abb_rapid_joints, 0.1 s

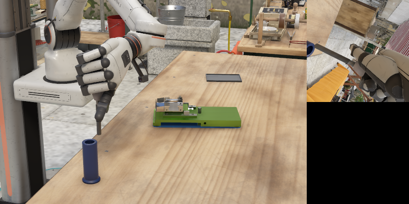R joints 41 39 75 -107 80 6, 401 -657 1018, -84 -47 -27, 49 -87 -4, 0, tips 93 135 113, 31 51 94, 8 50 80, -16 49 76, -40 57 88. Torso joints 412. Base. Camera 963 -1733 1415, -28 90 -34, 95 30 0
MoveAbsJ [41.1,39.1,75.1,-107.1,80.3,5.9], vmax, fine, tool0;
g_MoveTo 0.0;
Set_thumb [93.5,134.8,112.8];
Set_index [30.9,51.0,93.6];
Set_middle [7.7,50.1,80.0];
Set_ring [-16.4,49.3,76.4];
Set_little [-40.2,57.1,87.7];
Set_torso [411.8];
Set_base [0.0,0.0,0.0];

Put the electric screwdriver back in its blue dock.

MoveAbsJ [42.2,39.0,75.7,-107.1,78.0,7.6], vmax, fine, tool0;
Set_thumb [91.0,135.8,113.2];
Set_index [31.0,52.0,90.7];
Set_middle [7.8,52.2,79.0];
Set_ring [-17.1,50.9,74.5];
Set_little [-40.4,58.4,86.9];
